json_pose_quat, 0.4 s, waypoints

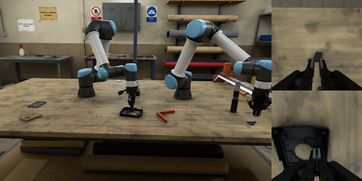R 400 0 794, 6 3 -100, -98 19 -6, 1. L 571 737 847, 0 0 -100, 0 -100 0, 11. Camera 1589 66 1260, -96 -3 -28, -4 100 1
{"right": {"position": [0.400, 0.000, 0.794], "rotation": [0.034, -0.634, 0.772, -0.009], "gripper": 0.001}, "left": {"position": [0.571, 0.737, 0.847], "rotation": [0.000, 1.000, 0.002, -0.001], "gripper": 0.011}}

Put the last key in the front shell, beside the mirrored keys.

{"right": {"position": [0.401, 0.001, 0.792], "rotation": [0.002, -0.635, 0.773, -0.003], "gripper": 0.000}}
